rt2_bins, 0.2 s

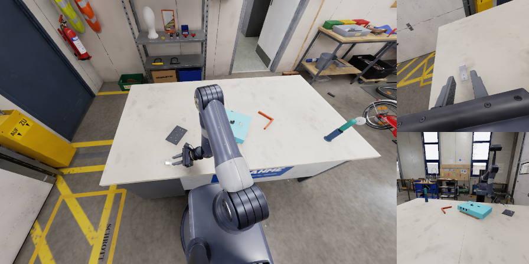R 363 258 37, 2 89 -46, 100 -3 0, 32. Base. Head -6 54. Camera 14 146 801, 58 -6 -81, -10 -99 0

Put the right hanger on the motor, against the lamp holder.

0 128 129 127 128 128 128 181 128 128 128 128 128
